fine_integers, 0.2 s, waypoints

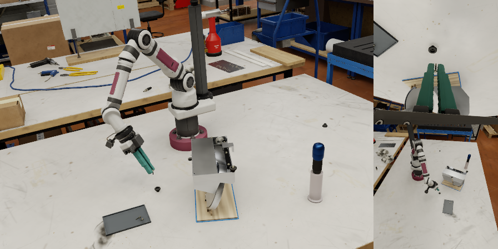R 263 -248 89, 30 36 -88, -74 68 3, 6. Camera 1382 -471 818, -85 29 -45, 37 92 -10
26304,-24770,8934,-10721,24659,3028,603

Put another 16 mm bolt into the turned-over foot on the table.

27385,-24519,6639,-10052,23895,3042,0
